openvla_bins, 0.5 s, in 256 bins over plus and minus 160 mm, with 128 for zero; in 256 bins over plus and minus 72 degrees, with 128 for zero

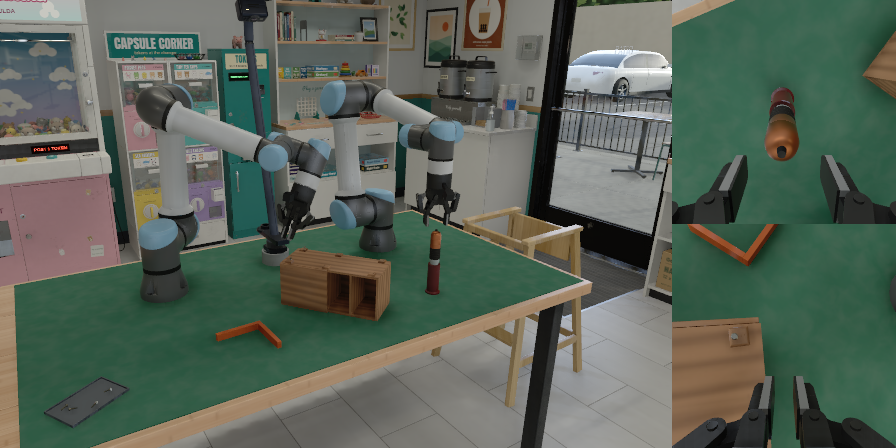R -147 24 1641, -34 94 -2, -88 -31 37, 14. L 313 -16 1645, -1 95 31, -98 5 -18, 55. Camera 758, 0 -95 -32

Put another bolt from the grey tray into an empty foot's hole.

71 151 86 144 97 126 43 128 128 128 128 128 128 165
